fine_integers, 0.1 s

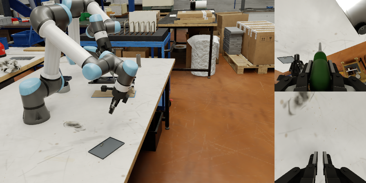R 525 -407 91, -44 11 -89, 0 99 13, 10. L 435 -153 267, 33 -28 -90, 58 81 -4, 30. Camera 982 -1584 703, -24 89 -38, 97 24 -4
52491,-40668,9067,430,-26760,-1698,1000,43530,-15289,26694,8177,25876,-2439,3025

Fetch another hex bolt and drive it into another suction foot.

52667,-42684,8773,2666,-26966,-1521,1000,46064,-12343,27933,9992,26343,-1885,0
